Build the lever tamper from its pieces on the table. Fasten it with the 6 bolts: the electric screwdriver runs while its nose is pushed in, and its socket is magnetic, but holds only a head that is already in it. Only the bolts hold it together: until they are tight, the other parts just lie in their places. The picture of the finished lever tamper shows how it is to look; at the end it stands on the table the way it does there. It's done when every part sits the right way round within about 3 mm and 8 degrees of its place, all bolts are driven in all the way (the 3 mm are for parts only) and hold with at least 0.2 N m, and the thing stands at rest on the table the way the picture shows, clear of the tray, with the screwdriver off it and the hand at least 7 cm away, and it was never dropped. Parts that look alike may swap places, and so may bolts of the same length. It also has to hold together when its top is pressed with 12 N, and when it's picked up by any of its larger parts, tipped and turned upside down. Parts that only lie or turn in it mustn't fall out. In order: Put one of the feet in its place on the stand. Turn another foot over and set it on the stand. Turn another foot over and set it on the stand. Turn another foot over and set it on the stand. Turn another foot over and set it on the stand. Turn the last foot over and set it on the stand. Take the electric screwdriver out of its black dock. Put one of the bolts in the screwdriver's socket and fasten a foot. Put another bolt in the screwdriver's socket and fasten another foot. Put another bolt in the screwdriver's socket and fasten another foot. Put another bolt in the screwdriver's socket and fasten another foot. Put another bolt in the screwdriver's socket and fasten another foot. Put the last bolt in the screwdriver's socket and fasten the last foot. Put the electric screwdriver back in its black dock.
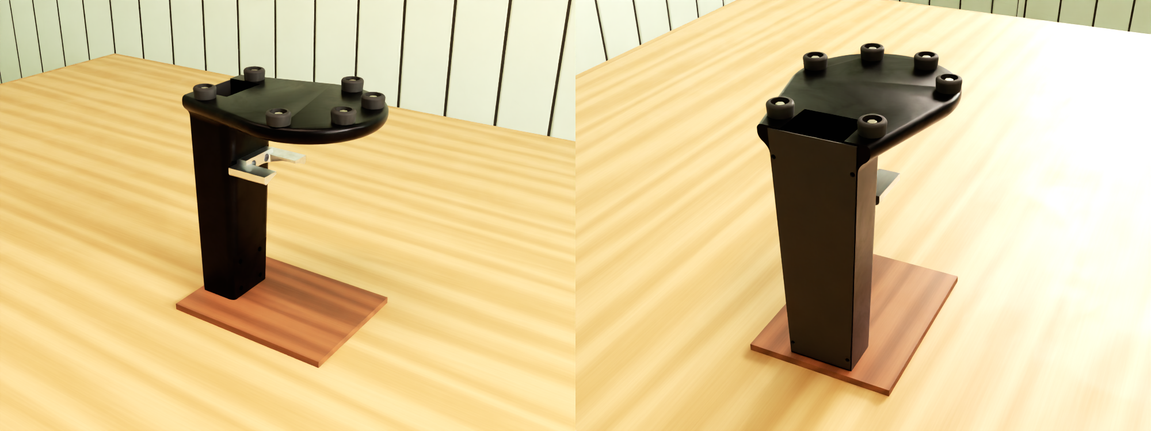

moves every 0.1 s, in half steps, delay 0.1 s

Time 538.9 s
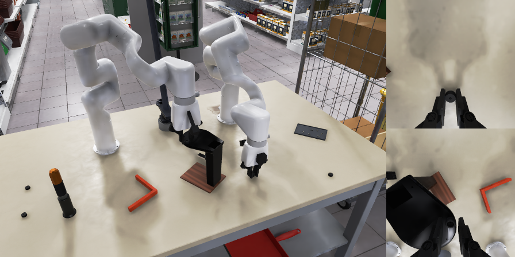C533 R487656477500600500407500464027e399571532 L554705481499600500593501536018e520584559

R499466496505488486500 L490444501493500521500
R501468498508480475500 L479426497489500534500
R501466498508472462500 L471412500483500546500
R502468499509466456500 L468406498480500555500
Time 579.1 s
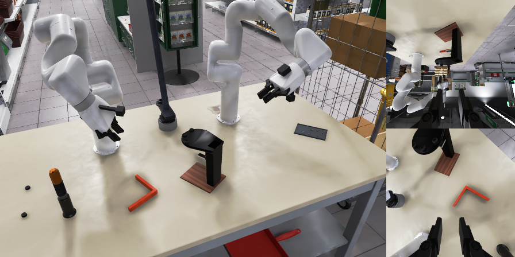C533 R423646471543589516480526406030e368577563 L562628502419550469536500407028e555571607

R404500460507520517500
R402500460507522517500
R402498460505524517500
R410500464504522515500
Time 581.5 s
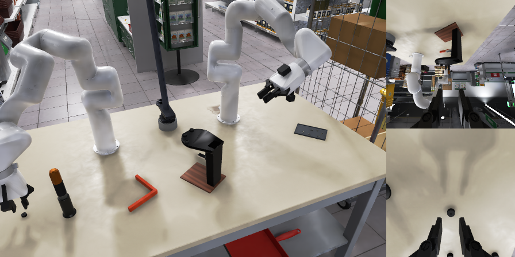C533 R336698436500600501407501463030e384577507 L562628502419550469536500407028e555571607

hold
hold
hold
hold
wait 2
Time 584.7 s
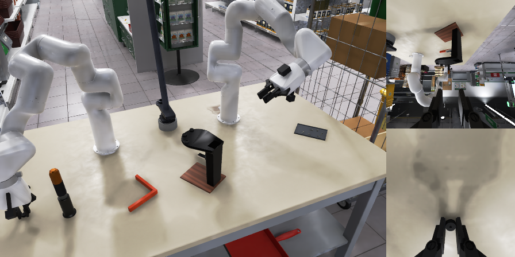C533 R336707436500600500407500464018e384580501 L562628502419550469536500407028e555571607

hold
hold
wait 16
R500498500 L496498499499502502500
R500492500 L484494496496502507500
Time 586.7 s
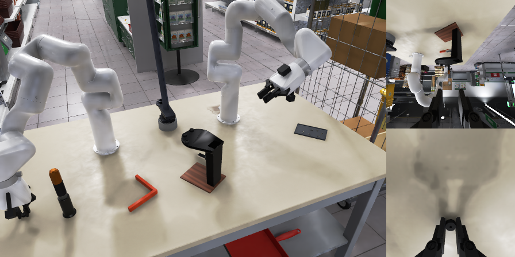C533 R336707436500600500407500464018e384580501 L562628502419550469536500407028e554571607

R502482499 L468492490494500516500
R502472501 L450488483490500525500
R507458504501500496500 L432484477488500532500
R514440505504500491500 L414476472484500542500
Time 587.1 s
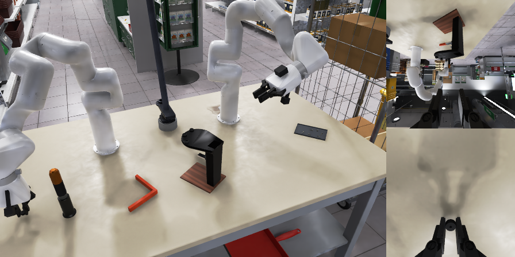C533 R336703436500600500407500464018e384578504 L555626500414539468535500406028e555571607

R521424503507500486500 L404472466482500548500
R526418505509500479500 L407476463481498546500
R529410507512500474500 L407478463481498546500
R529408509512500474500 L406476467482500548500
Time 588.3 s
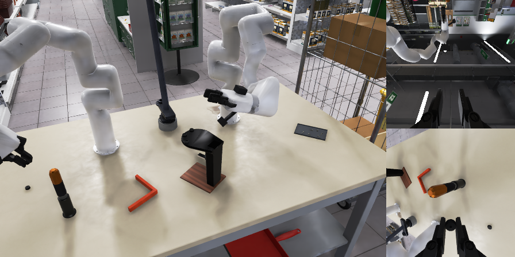C533 R357646441548586518420551469017e381573518 L509615483414461468535500406028e543571581

R576462519513500472500
R591476521511500470500 L500500500
R604486526511500470500
R607490529511500470500
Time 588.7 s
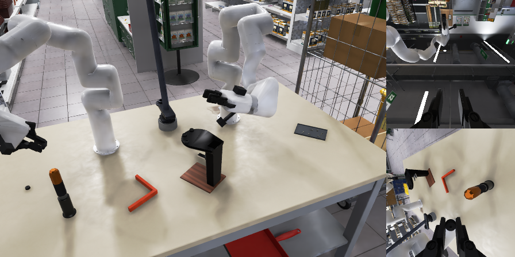C533 R376636446566571525434571475017e381572522 L509615482414461467535500406028e543571581

R607492529511500470500
R600494527511500472500
R598492525509500473500
R598490525509500473500
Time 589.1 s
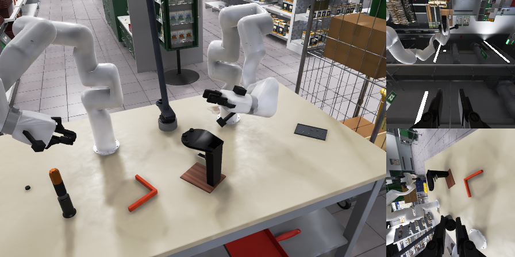C533 R396634451578555530448583480017e382571526 L509615482414461467535500406028e543571581

R602490524511500472500
R604492524511500472500
R599492523511502472500
R593490522509502473500
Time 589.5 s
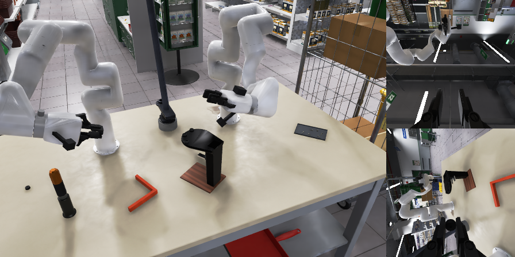C533 R421632458588533535469594488017e383570530 L509615482414461467535500406028e543571581

R591488523510502475500
R594486524509502473500
R598488525511502472500
R598490525511502472500
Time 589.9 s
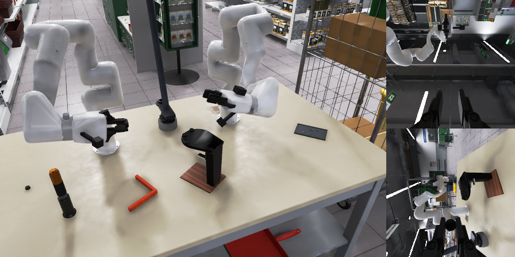C533 R439630462592515536486599494017e384570532 L509615482414461467535500406028e543571581

R603492528511500470500
R599496529511502472500
R592496525511502472500
R591492521509502473500
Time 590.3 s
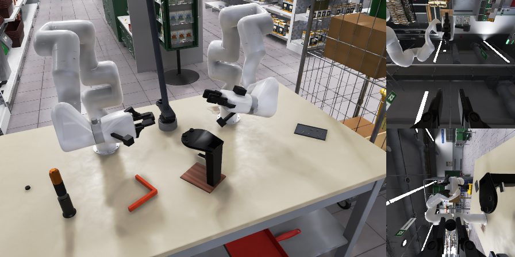C533 R460628468593493537506600503017e387570529 L509615482414461467535500406028e543571581

R591492521510502475500
R596492524510502475500
R594492524510502477500
R587486522507502481500
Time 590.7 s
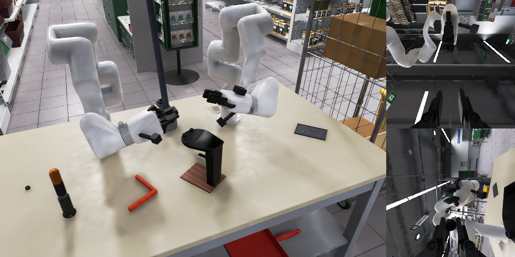C533 R480626473590473535526596510017e393571523 L509615482414461467535500406028e543571581

R571484518505502488500
R549486514
R534488510501500498500
R522490504
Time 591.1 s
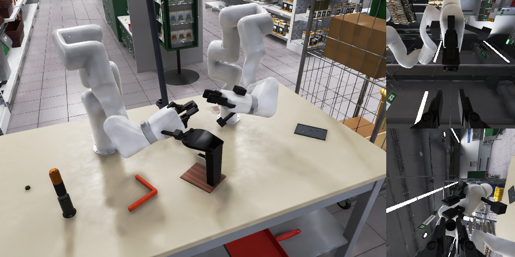C533 R495623478586463534535593514017e398573520 L509615482414461467535500406028e543571581

R513496503
hold
R499498498
hold
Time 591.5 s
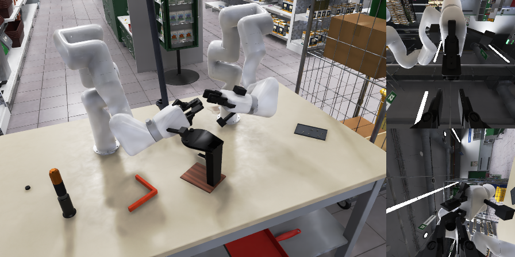C533 R499621478586462534535593514017e399573520 L509615482414461467535500406028e543571581

hold
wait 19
L499500498
L497502497
L493506496
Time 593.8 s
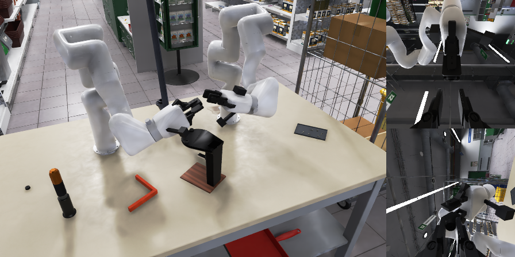C533 R498621478586462534535593514017e399573520 L509615482414461467535500406028e543571581

L488508493
L485508492
L485508492
L488508495
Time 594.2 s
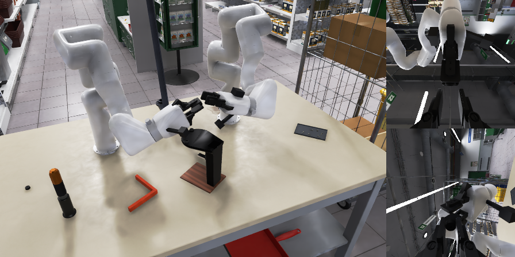C533 R499621478586462534535593514017e399573520 L507617481414461467535500406028e541572579

L491506496
L495504497
hold
hold
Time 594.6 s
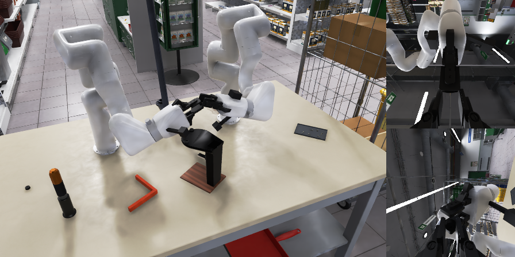C533 R498621478586462534535593514017e399573520 L504618480414461467535500406028e540572577

L500500500500500500485
hold
hold
hold
hold
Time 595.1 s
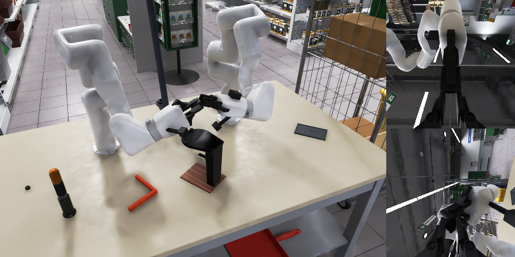C533 R498621478586462533535593514017e399573520 L504618480414461468535500406018e540572577

hold
L502500499500498500494
hold
hold
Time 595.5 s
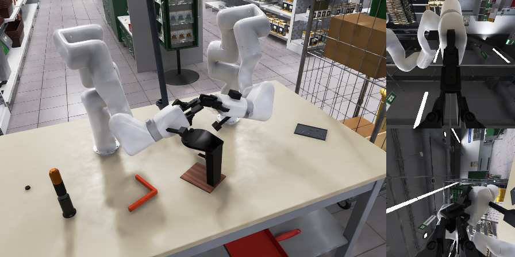C533 R499621478586462533535593514017e399573520 L504618480414461467536500407018e540572577

L501500498500500500500
hold
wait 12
R501500502500500500515
R501500502500500500510
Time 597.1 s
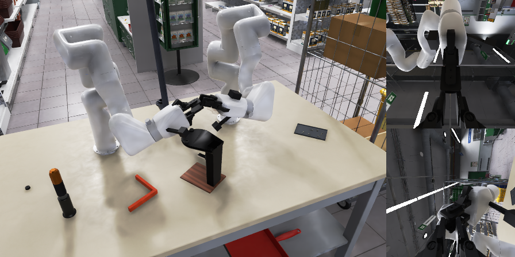C533 R499621478586462533535593514017e399573520 L504618480414461467535500406018e540572577

L500500500
hold
hold
hold
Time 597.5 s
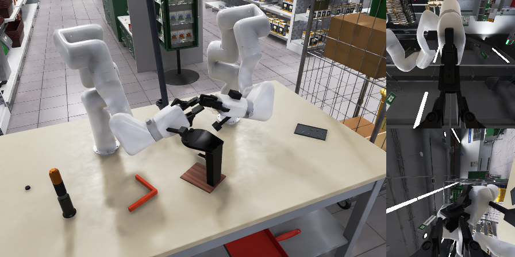C533 R499621478586462533535593514028e399573520 L504618480414461467536500407018e540572577

R498500499
R495502497 L502498499
R488504495 L506500500501500496500
R478508494499500502500 L513508501505500486500
R466512490499500504505 L517518502510500477500
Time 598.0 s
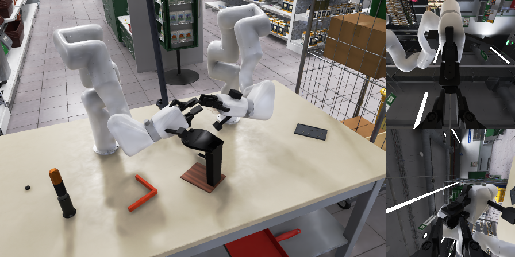C533 R497622478587462533535593514028e398573520 L505618480413463467536500407018e540572578

R448514491496500507500 L519528501515500463500
R430516494493498514500 L519540501518500452500
R411514491491500521500 L519550501522500442500
R403516495490500525500 L518556499523500438500e540498556
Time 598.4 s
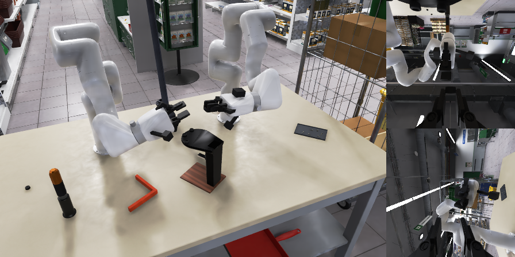C533 R484625476589471534527596510033e394572523 L509626480407493465535500406018e546570587

R396514497489500530500 L522554496522500436500
R399514500487498530497 L524552496523498438500
R402510499487498530500 L520550497523500440500
R407508500489498530500 L520552499522500444500
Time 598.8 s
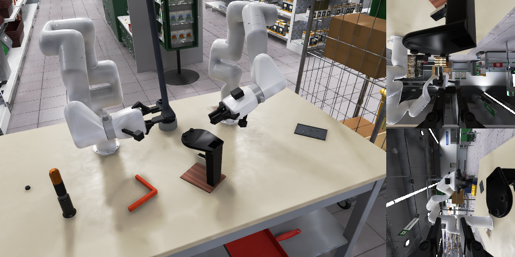C533 R462628475593493535507600502030e386570535 L514638480415541468535500407018e552570596

R402510499487498530500e475502544 L516550500517500454500
R398512499487498530500 L511548501511500466500
R397514493488498532500 L504540501508500477500
R401516494488498532500 L502532501505500488500
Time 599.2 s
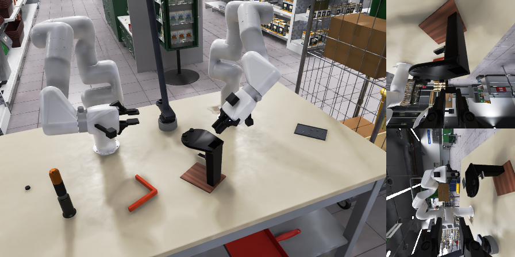C533 R438631475592520534481598493030e380570547 L517649480433569474536500407018e549570595

R397516495487498530500 L501520502
R396518497488498532500 L501512502
R396522497488498532500
R395526495488498532500
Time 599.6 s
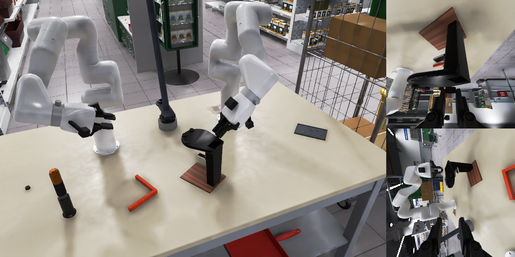C533 R418635474586540532462591486030e380571550 L517652480434571475535500406018e548570594

R400536498488498532500
R404546499488498532500
R406552498488498532500
R414554496488498532500
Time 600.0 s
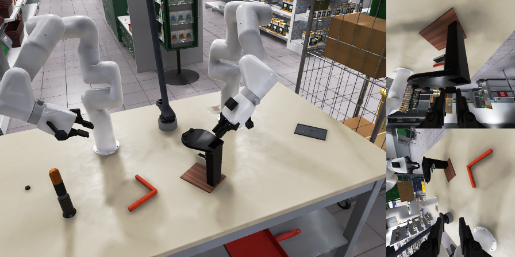C533 R394645474572563527441577477030e380571551 L517652480434571475535500406018e548570594

R414556494488498532500
R415558494488500532500
R408560496488500532500
R406558496488498532500
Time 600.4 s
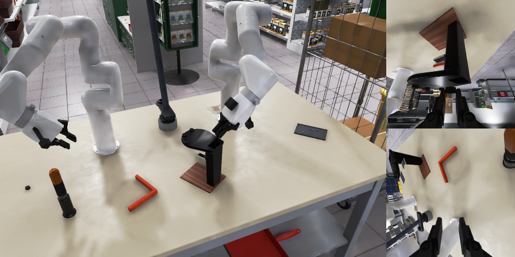C533 R377656473558578522427562472030e380571551 L517652480434571475535500406018e548570594

R403562495489500534500
R409562493488500532500
R412560495487500530500
R412558495487500530500
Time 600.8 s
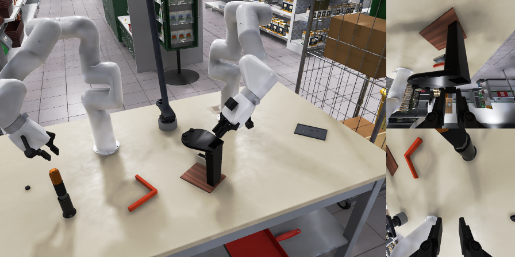C533 R354671472537592514414539467030e381570548 L517652480434571475535500406018e548570594

R414556496488500532500
R410556497488500532500
R414554496488500532500
R418554497487500530500
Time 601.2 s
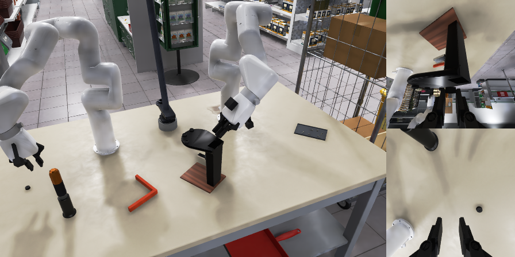C533 R335683472515599506408517465030e380570543 L517652480434571475535500406018e548570594

R432552495490498525500
R446554498491500521500
R468550496493500514500
R483540498
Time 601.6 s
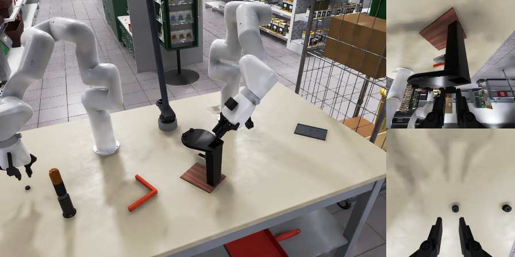C533 R324693471502600501407503464030e379570536 L517652480434571475535500406018e548570594

R495528497
R500518500
R499508498
hold
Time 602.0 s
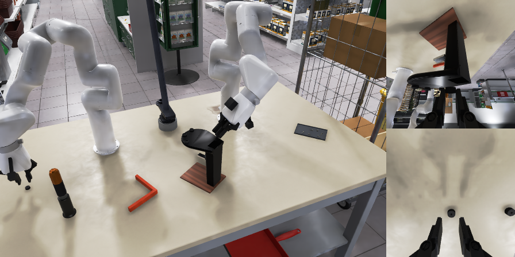C533 R323698471501600500407501464030e378571529 L517652480434571475535500406018e548570594

hold
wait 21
R500504500 L500502500
R500510500 L500504500
R501520502 L500510500
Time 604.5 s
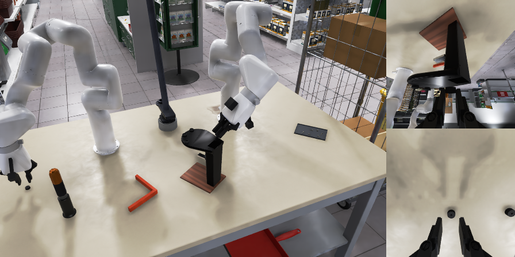C533 R323698471500600500407500464030e378571529 L517652480434571475535500406018e548570594

R499530502 L498514501
R497532503 L499516502
R496526501 L501514502
R496520501 L500510500
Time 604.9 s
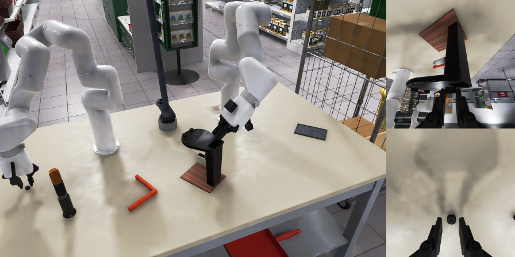C533 R323704471501600500407501464030e378572522 L517655480434571475535500406018e548570593

R499514502
L500502500
R500502500
hold
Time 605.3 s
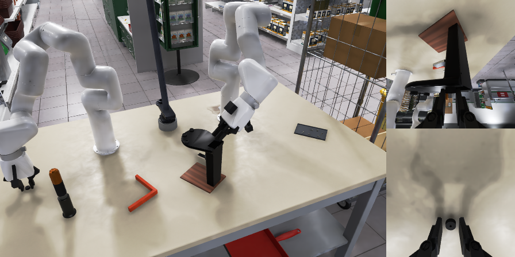C533 R322707471501600500407500464030e377573519 L517656480434571475535500406018e547570592

hold
R500500500501500502483 L500500500500500500514
L500500500500500500509
R500500500500500500500
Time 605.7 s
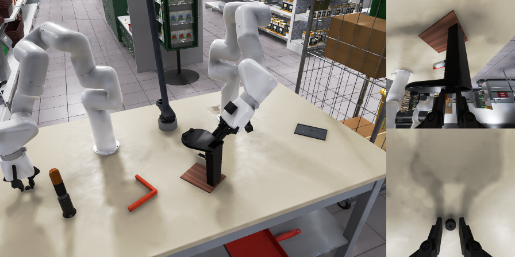C533 R322707471500600500407500464029e377573519 L517657480434571475535500406019e547570592

hold
hold
hold
hold
